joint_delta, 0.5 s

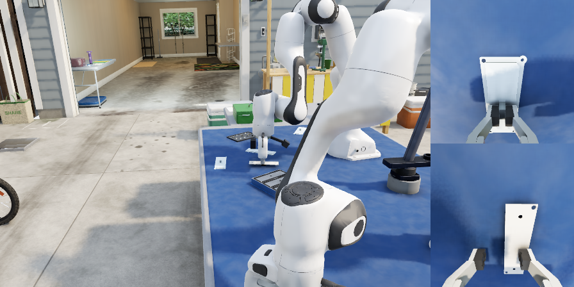R joints 1 19 6 155 -17 7 -144, 443 -286 787, 0 0 -100, 21 98 0, 44. L joints -13 31 -7 130 11 19 24, 545 552 778, 0 0 -100, 80 -60 0, 7. Camera 710 1047 1322, -5 -94 -33, -100 6 -3

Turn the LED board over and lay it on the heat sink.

R503522513453507527507500 L500500500500500500500499
